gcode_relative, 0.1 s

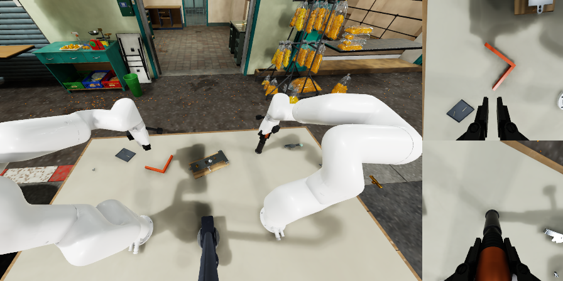R 482 -385 160, 1 -1 -100, 39 -92 1, 35. L 430 311 198, 0 0 -100, -96 -28 0, 13. Camera -82 -6 805, 65 -5 -76, -8 -100 0

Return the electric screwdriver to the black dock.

T1 G91 G1 X0.0 Y0.0 Z0.0 A0.0 B0.0 C0.0 S55.6
